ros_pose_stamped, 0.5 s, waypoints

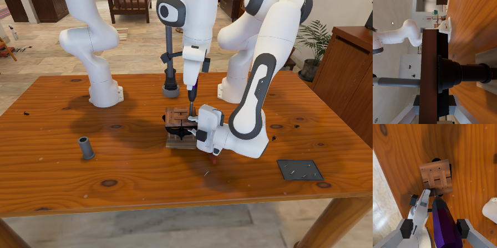R 436 72 312, -5 -10 -99, -98 20 3, 66. L 459 75 133, -54 -84 0, -1 0 -100, 34. Camera 1118 3 669, -78 6 -63, 7 100 1
right_pose: {position: {x: 0.4363, y: 0.0725, z: 0.3124}, orientation: {x: 0.632, y: -0.773, z: 0.020, w: 0.052}}
right_gripper: {position: 0.0657}
left_pose: {position: {x: 0.4591, y: 0.0752, z: 0.1327}, orientation: {x: -0.195, y: -0.679, z: 0.679, w: 0.200}}
left_gripper: {position: 0.0336}

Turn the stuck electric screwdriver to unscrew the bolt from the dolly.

right_pose: {position: {x: 0.4364, y: 0.0725, z: 0.3124}, orientation: {x: 0.626, y: -0.777, z: 0.022, w: 0.055}}
left_pose: {position: {x: 0.4606, y: 0.0748, z: 0.1313}, orientation: {x: -0.195, y: -0.680, z: 0.679, w: 0.196}}
left_gripper: {position: 0.0000}
